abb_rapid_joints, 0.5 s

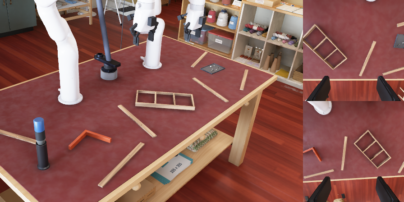R joints 56 -22 -19 113 -7 88 -138, 375 -140 375, 0 0 -100, 7 100 0, 87. L joints 31 -23 -11 124 -4 79 -159, 405 224 320, 0 0 -100, 0 100 0, 89. Camera 1329 -1255 915, -53 68 -51, 76 65 8
T_ROB_R: MoveAbsJ [55.5,-22.2,-18.9,113.3,-7.1,87.8,-138.0], vmax, fine, tool0;
T_ROB_R: g_MoveTo 86.7;
T_ROB_L: MoveAbsJ [30.6,-23.5,-11.0,124.3,-4.4,78.8,-158.6], vmax, fine, tool0;
T_ROB_L: g_MoveTo 89.0;

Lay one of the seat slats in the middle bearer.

T_ROB_R: MoveAbsJ [45.2,-28.3,-23.7,124.6,-11.2,81.8,-126.4], vmax, fine, tool0;
T_ROB_R: g_MoveTo 33.6;
